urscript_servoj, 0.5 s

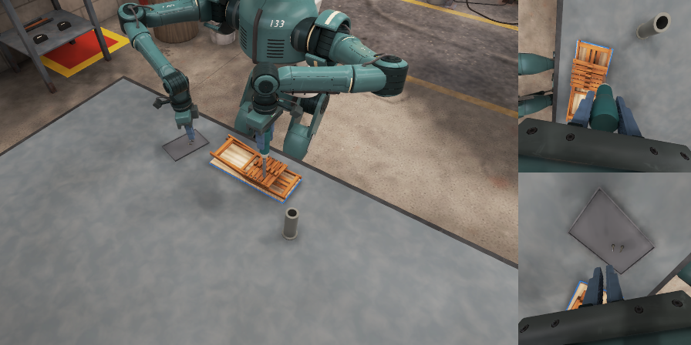R joints 94 34 -109 108 -89 67 123, 415 -96 831, -2 11 -99, -78 -63 -6, 7. L joints 113 51 -102 108 -75 91 -35, 431 226 993, -1 0 -100, 100 1 -1, 34. Torso joints 337. Base. Camera 1038 621 1704, -53 -37 -76, -57 82 0
servoj([1.6423, 0.5974, -1.8986, 1.8808, -1.5514, 1.1759, 2.1484]) # right
rq_move(238) # right
servoj([1.9706, 0.8949, -1.7857, 1.8779, -1.3085, 1.5943, -0.6114]) # left
rq_move(176) # left
set_torso([0.337])
set_base([0.000, 0.000, 0.0000])

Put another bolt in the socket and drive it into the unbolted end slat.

servoj([1.6276, 0.5580, -1.9887, 1.8835, -1.6457, 1.1823, 2.4550]) # right
rq_move(235) # right
servoj([1.9712, 0.8970, -1.7844, 1.8794, -1.3082, 1.5929, -0.6114]) # left
rq_move(255) # left
